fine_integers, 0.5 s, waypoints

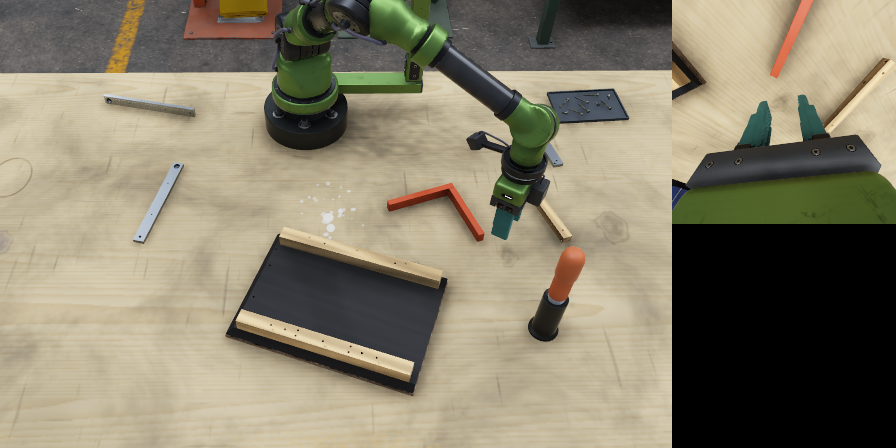R 329 350 66, 0 0 -100, -84 55 -1, 39. Camera 1101 52 983, -64 1 -77, 1 100 0
32918,34994,6630,-14935,27606,-67,3918

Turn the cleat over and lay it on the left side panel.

28673,40066,5268,-9982,29723,48,3518
